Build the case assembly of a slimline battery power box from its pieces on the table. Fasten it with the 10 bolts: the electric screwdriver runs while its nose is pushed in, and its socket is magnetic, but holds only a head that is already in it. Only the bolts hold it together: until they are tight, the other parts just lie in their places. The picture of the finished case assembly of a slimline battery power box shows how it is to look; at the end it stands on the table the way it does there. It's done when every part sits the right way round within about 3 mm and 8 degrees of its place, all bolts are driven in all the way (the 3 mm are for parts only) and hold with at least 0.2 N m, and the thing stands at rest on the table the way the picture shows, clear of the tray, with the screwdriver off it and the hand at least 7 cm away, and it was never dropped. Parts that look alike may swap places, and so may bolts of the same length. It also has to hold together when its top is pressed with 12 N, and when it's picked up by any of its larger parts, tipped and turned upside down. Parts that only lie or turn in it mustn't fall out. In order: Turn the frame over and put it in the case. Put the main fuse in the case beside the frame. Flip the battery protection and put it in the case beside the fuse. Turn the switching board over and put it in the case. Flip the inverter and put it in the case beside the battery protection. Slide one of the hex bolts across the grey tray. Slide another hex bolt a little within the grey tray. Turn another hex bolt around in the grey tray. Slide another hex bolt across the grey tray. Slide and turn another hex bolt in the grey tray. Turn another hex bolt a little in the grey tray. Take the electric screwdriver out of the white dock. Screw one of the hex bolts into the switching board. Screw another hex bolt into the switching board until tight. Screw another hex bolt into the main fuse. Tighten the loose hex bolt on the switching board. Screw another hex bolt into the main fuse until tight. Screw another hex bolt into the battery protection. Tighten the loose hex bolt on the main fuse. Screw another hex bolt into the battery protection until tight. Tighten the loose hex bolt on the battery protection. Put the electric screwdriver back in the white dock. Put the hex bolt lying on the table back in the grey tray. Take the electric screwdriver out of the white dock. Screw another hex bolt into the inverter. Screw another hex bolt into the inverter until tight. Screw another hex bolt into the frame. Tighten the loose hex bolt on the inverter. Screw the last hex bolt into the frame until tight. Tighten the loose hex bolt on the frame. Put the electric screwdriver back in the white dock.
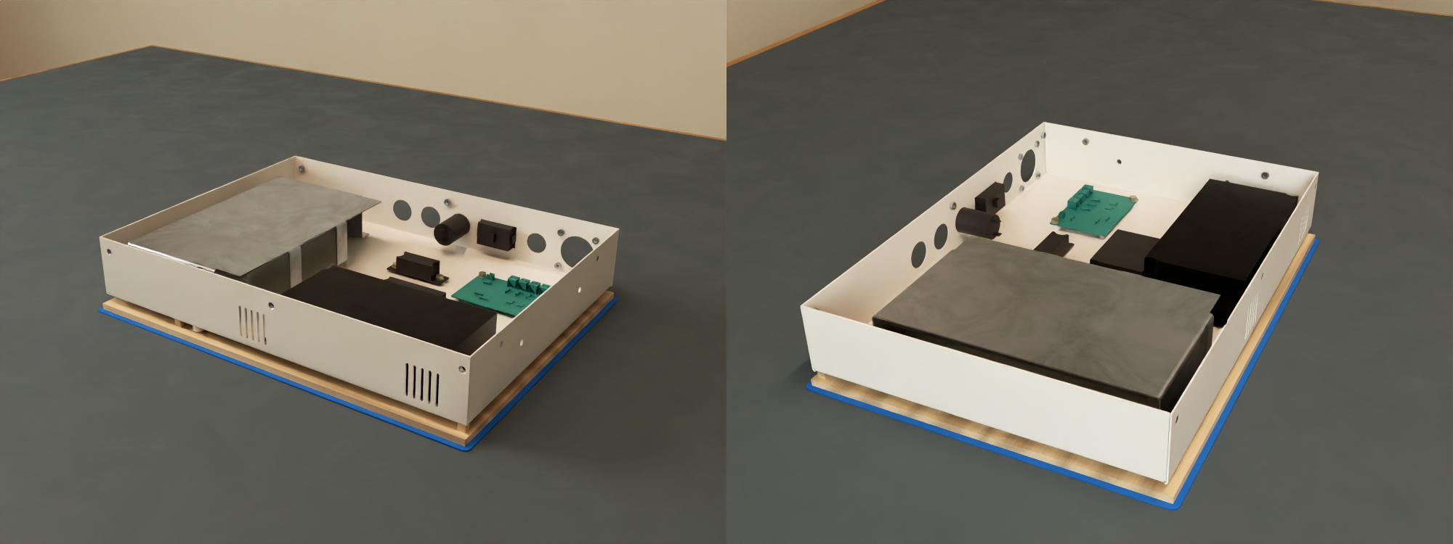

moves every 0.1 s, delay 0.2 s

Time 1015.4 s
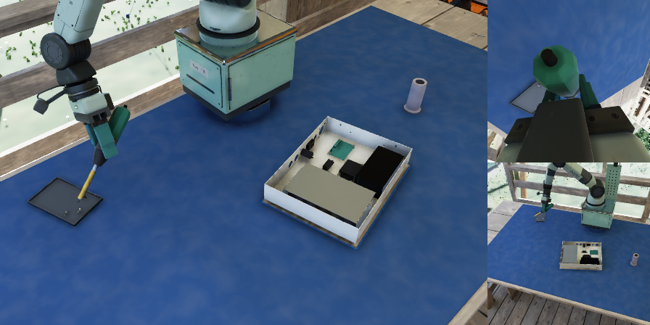C543 R436674442527590466556457429038e464554476

R549491477507502495500
R551491479507502495500
R552492481507502495500
R552492483507503495500
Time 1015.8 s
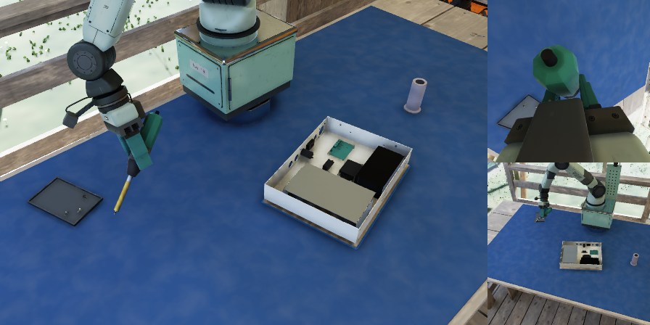C543 R457671431532591475551461423038e479552473

R552492485508503495500
R555493487508502495500
R554494489507502495500
R555494492507503494500
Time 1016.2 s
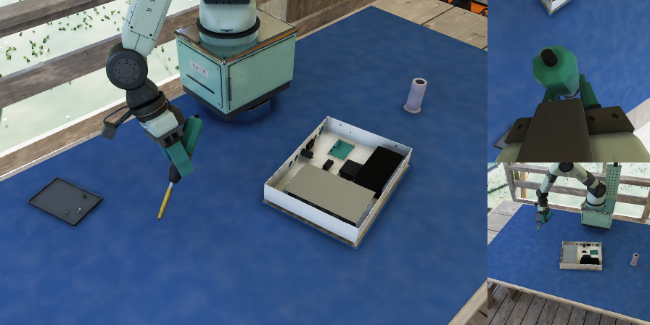C543 R480668425537591484545467417038e492551471

R553494495507503494500
R555493498507502494500
R556493501508502494500
R556493504508503493500e518499504
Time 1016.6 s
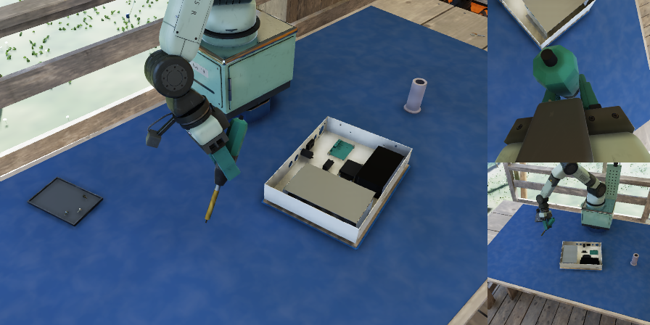C543 R503666422544589492539472412038e503551472

R556494506508503493500
R556494509508503493500
R555494513508503493500
R553494516507503493500
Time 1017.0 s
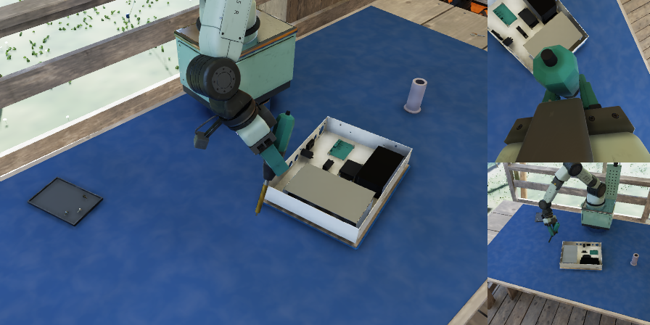C543 R527664425553585501533480408038e511550474

R552494519507503493500
R551496523508503493500
R550496527508503493500
R548496532508503493500
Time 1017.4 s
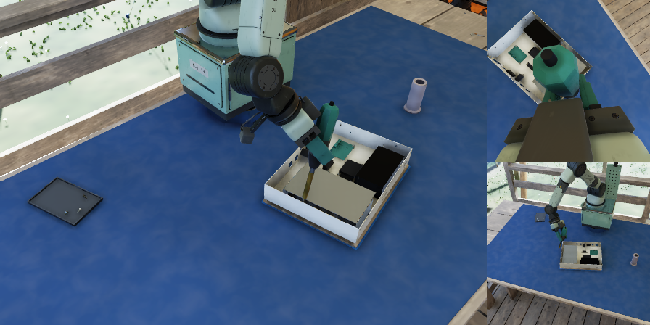C543 R549662433561579507527487405038e518550477

R544498534508503492500
R536506531507503492500
R529515526507502493500
R518525516505502495500
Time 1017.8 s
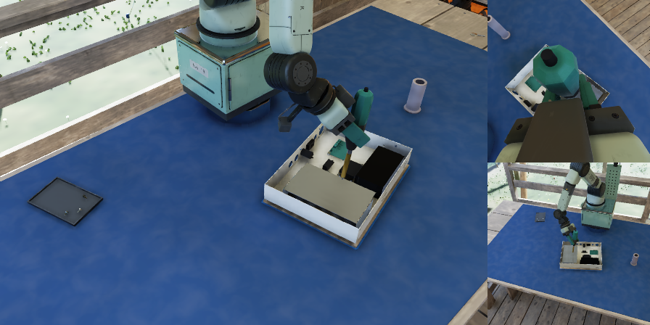C543 R568663446569571512522496403038e523550479

R506530505503501497500
R500527500
R499519499
R499509499
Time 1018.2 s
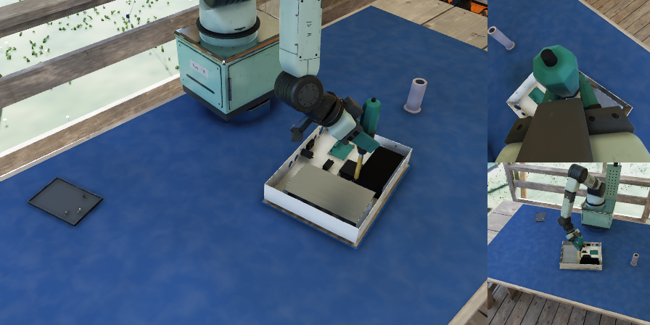C543 R573674451573567515520500402038e526559471

hold
hold
hold
hold
hold
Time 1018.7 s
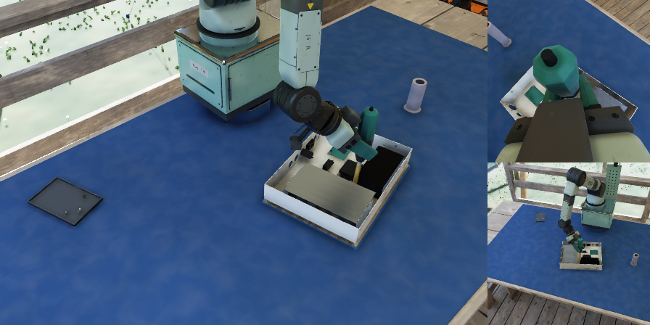C543 R573677450573567515520500402038e526561470

hold
hold
hold
hold
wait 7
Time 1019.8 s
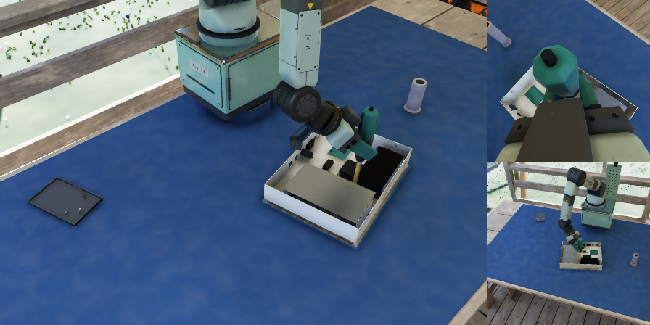C543 R573677450573567515520500402038e526561470

hold
hold
hold
hold
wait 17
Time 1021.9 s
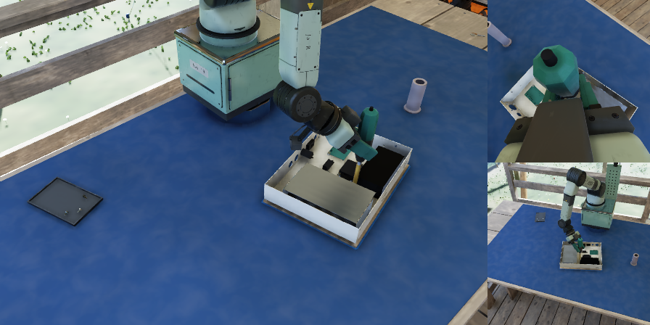C543 R573677450573567515520500402038e526561470

hold
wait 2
R501500502
R502501504
R502501504
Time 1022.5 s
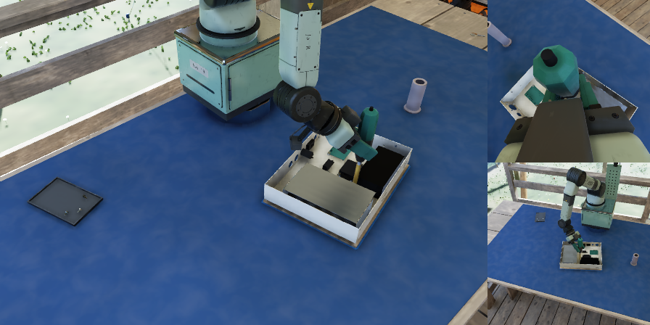C543 R573677450573567515520500402038e526561470

hold
R500501500
R500501500
R500501500
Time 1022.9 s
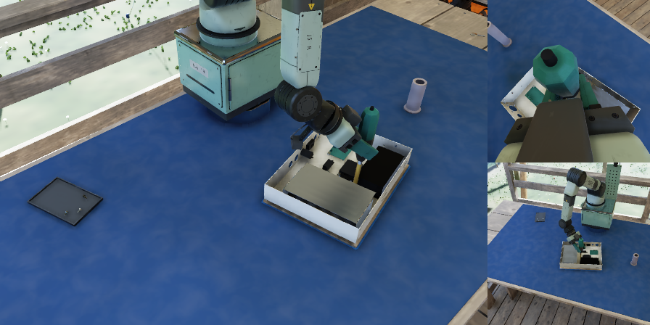C543 R574677452573567515520500402038e527561470

R499501500
hold
hold
hold
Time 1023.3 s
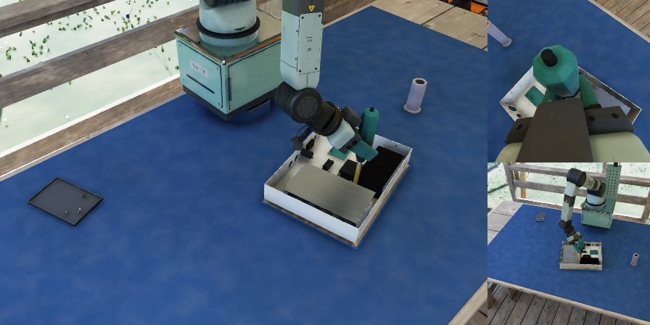C543 R573678452573567515520500402038e527562469

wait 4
R500500500
R501501500
R501501500
R501501500
R500501500
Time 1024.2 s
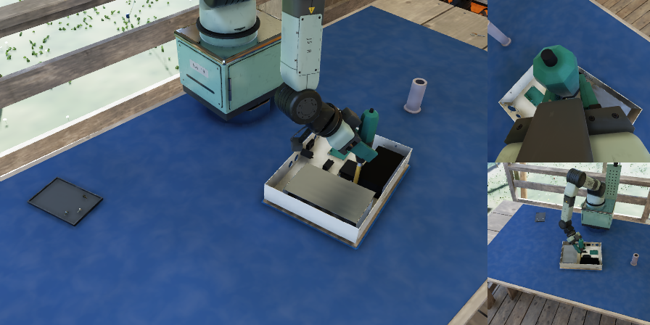C543 R574679452573567515520500402038e527562469

R500501500
hold
hold
hold
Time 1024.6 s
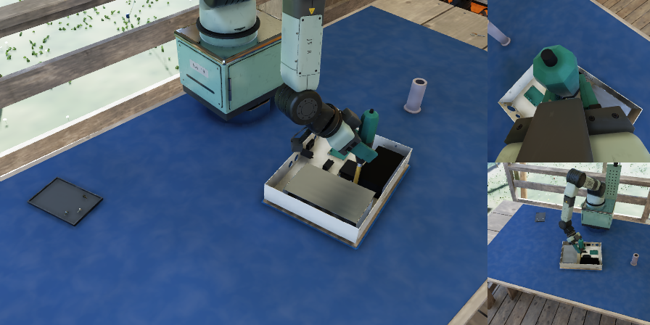C543 R574679451573567515520500402038e527562469

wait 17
R501500500
R501498500
R501497500
R501498500
R501499500
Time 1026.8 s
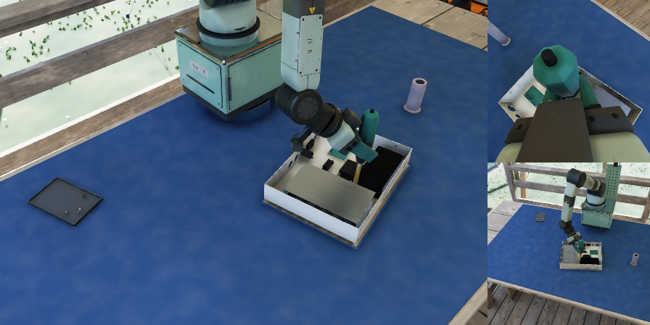C543 R574679451573567515520500402038e527562469

R501500500
R501500500
R501501500
hold
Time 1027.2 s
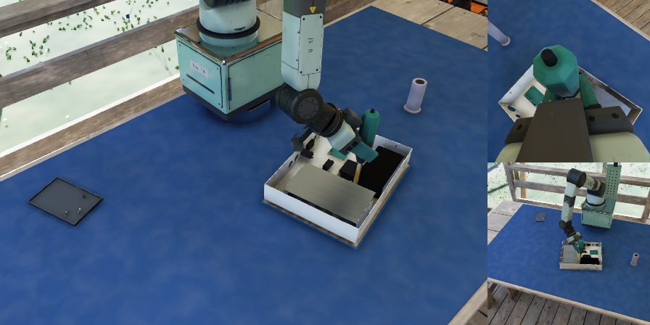C543 R574679451572567515520500402038e527562469

hold
hold
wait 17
R500501500
R500502500
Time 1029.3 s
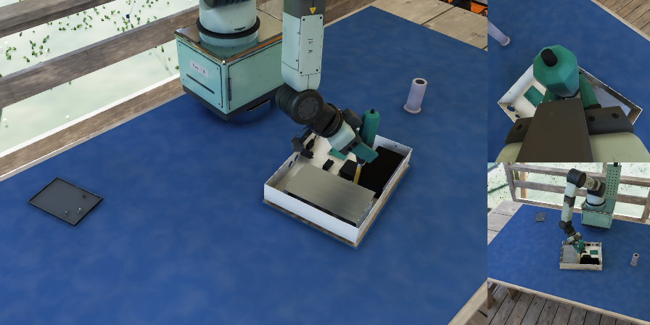C543 R574679451572567515520500402038e527562469

R500503500
R500503500
R500503500
hold
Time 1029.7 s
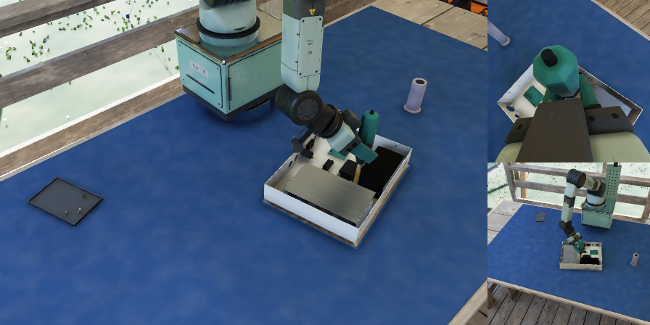C543 R574680451573567515520500402038e527563468

hold
hold
hold
hold
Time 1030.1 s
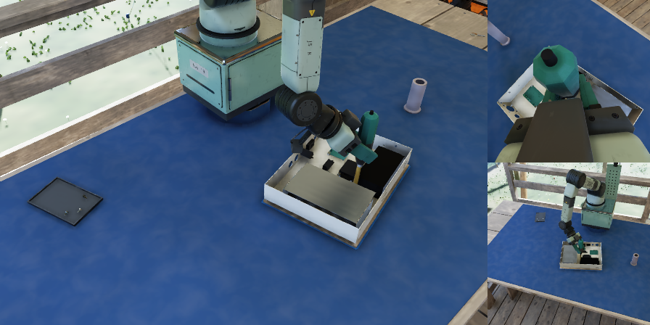C543 R574680451573567515520500402038e527563468

hold
hold
hold
hold
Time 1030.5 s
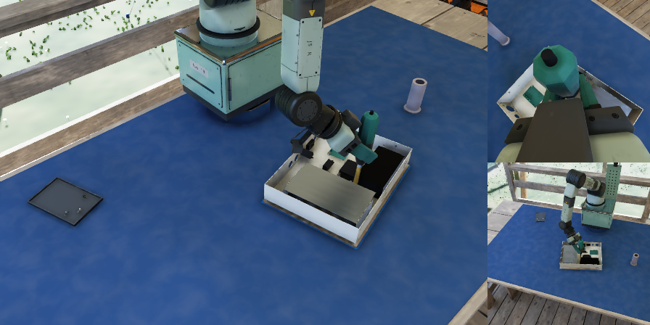C543 R574680451573567515520500402038e527563468

hold
hold
R500500500
R500497501
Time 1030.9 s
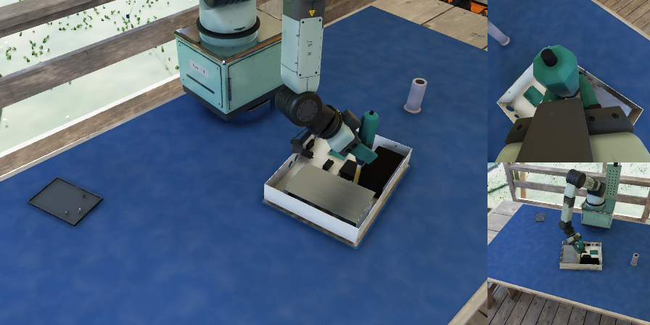C543 R574680451573567515520500402038e527563468

R499494501
R499491500
R499490500
R500492500
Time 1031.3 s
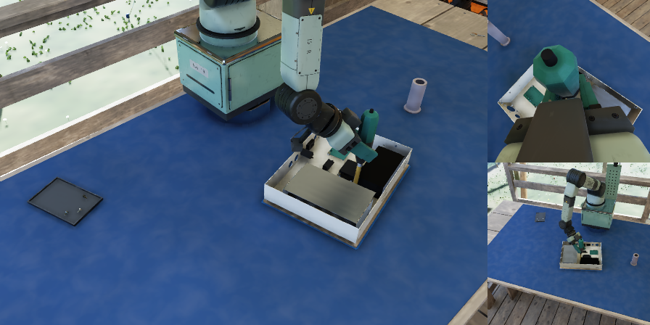C543 R574678452573567515520499402038e527561469

R500495500
R500497500
hold
hold
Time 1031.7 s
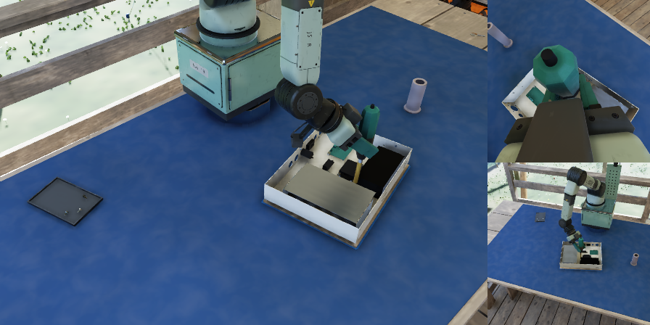C543 R574676452573567515520500402038e526560470

hold
hold
hold
hold
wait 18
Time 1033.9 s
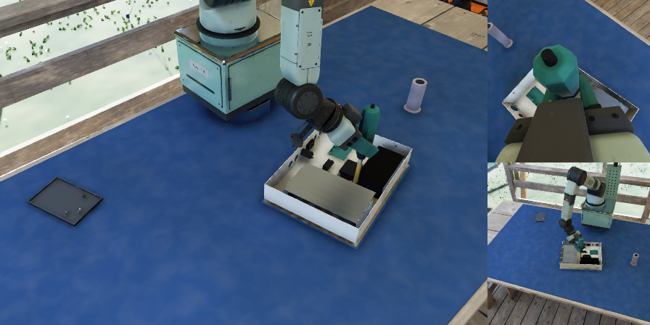C543 R574676452573567515520500402038e526560470

hold
hold
hold
hold
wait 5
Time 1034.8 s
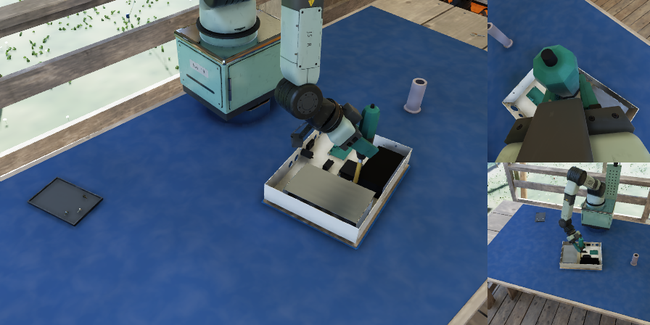C543 R574676452573567515520500402038e526560470

hold
hold
hold
hold
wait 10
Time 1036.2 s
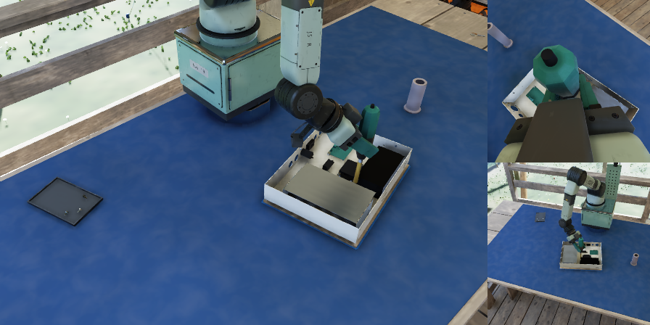C543 R574676452573567515520500402038e526560470

hold
hold
hold
hold
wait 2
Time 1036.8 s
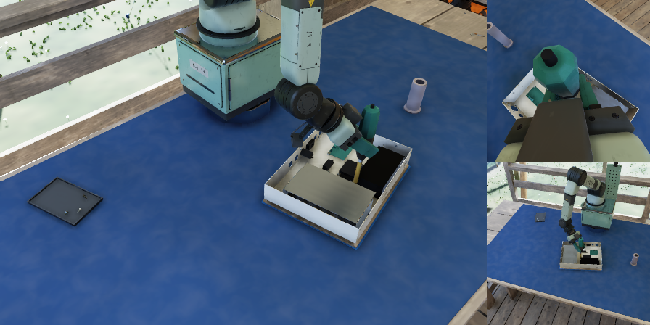C543 R574676452573567515520500402038e526560470

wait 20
R500498500
R499494499
R499490499
R498488499
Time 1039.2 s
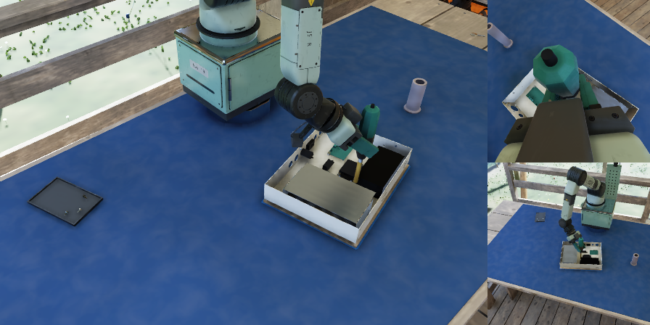C543 R574675451573567515520500402038e526559471

R498486499
R498480499499501500500
R496475498497501501500
R485474491493501503500
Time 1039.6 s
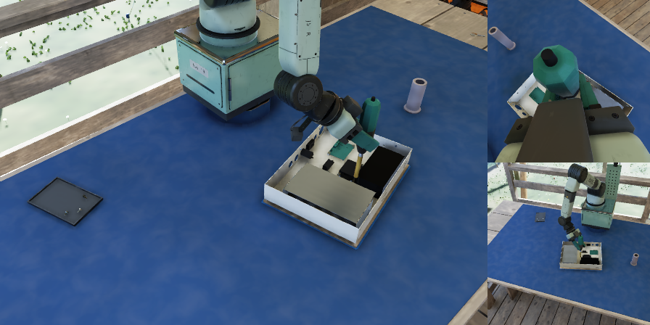C543 R573669451573567514520499402038e524555474

R471478482490502504500
R460487476489503504500
R453496473489503504500
R450502473489502505500
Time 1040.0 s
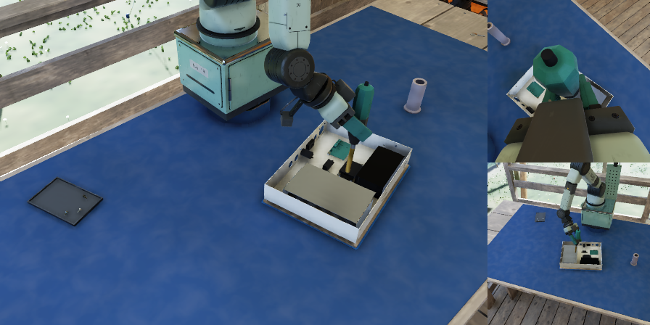C543 R562660445570572503517488402038e518546481

R449504474489502505500
R448504478489503505500
R446505482490503505500
R445505486490503505500
